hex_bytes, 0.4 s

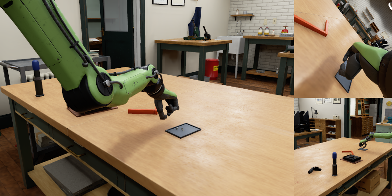R 78 346 880, 21 98 -1, 55 -11 83, 3, tips 18 34 106, 18 61 108, 6 43 74, -10 41 66. Base. Camera 389, 0 29 96, 100 1 0

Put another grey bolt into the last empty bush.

7668178618ED960B1FF7C800800800800800800800800800800800800800800800
